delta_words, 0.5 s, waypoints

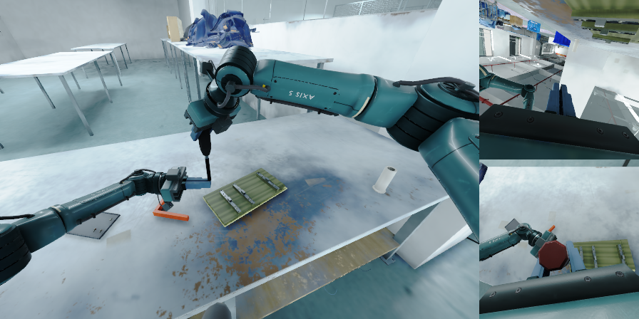R -100 213 424, -46 76 46, 71 0 71, 30. L -101 380 416, 100 0 1, -1 1 100, 3. Base. Camera 1304, 0 57 82, 100 0 0

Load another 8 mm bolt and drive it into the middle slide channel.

R down 1 near 1 tipright 1 close 29 L right 1 up 4 tipaway 0 open 3 B500500500
